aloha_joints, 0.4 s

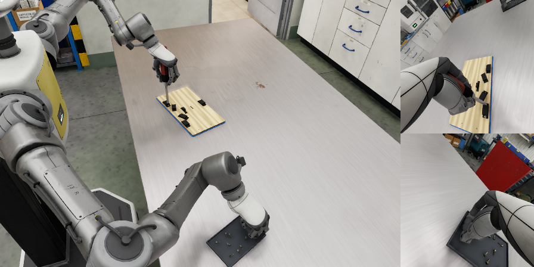R joints 43 73 -62 113 38 -87 116, 607 -463 6, 3 2 -100, 50 -87 0, 0, tips 19 45 122, 20 57 123, 7 48 69, -11 46 62. L joints 83 82 -90 143 58 -47 53, 505 185 142, -3 2 -100, -77 64 4, 19, tips 15 -31 134, 20 -68 135, 4 -66 133, -11 -46 60. Torso joints 607. Base. Camera 327 -848 794, 22 70 -67, 95 -30 0
[1.441, 1.428, -1.569, 2.500, 1.008, -0.820, 0.931, 0.19, 0.015, -0.031, 0.134, 0.020, -0.068, 0.135, 0.004, -0.066, 0.133, -0.011, -0.046, 0.060, 0.744, 1.282, -1.089, 1.981, 0.658, -1.523, 2.033, 0.00, 0.019, 0.045, 0.122, 0.020, 0.057, 0.123, 0.007, 0.048, 0.069, -0.011, 0.046, 0.062, 0.607, 0.000, 0.000, 0.000]

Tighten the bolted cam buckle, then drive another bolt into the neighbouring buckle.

[1.471, 1.422, -1.560, 2.488, 1.057, -0.829, 0.916, 0.04, 0.011, -0.076, 0.112, 0.022, -0.041, 0.124, 0.005, -0.051, 0.126, -0.011, -0.046, 0.061, 0.743, 1.279, -1.091, 1.977, 0.656, -1.521, 2.033, 0.00, 0.017, 0.050, 0.120, 0.020, 0.053, 0.122, 0.007, 0.049, 0.069, -0.011, 0.046, 0.062, 0.607, 0.000, 0.000, 0.000]
